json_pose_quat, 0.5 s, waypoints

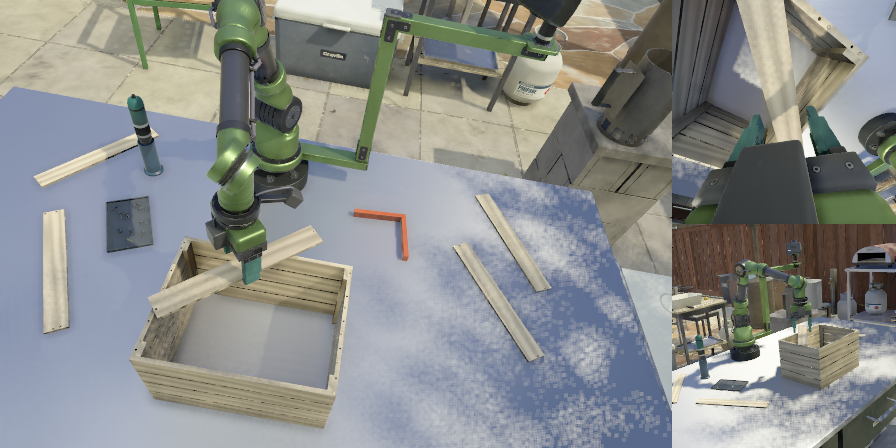R 417 30 210, 0 0 -100, -75 -67 0, 62. Camera 820 168 840, -64 1 -77, -13 98 12
{"arm": {"position": [0.417, 0.030, 0.210], "rotation": [0.001, -0.913, 0.408, 0.000], "gripper": 0.062}}

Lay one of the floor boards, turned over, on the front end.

{"arm": {"position": [0.417, 0.029, 0.197], "gripper": 0.022}}
